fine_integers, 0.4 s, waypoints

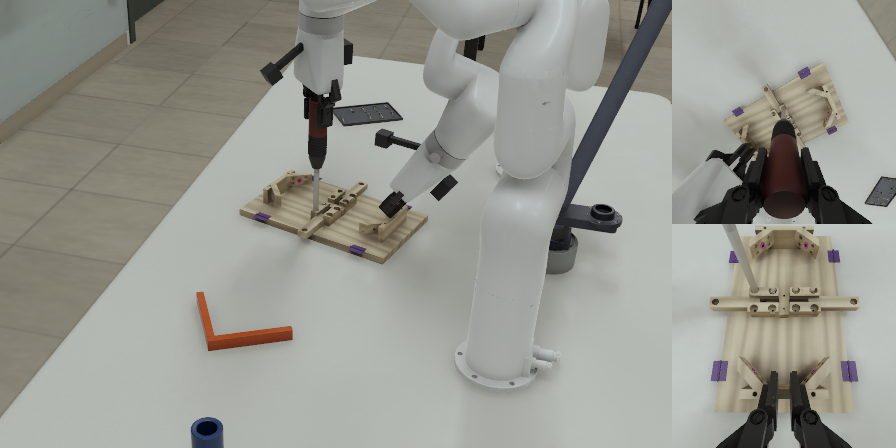R 282 9 75, 53 -15 -83, -28 -96 -1, 11. L 430 12 238, 0 -1 -100, 69 -72 1, 34. Camera 65 1464 896, 19 -84 -51, -97 -24 4
28231,909,7484,29069,-4212,8757,1140,43020,1217,23758,29074,11693,-7,3380

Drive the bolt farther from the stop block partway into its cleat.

28278,715,6884,29057,-4202,8713,1127,42934,1428,23070,29178,11734,-49,0
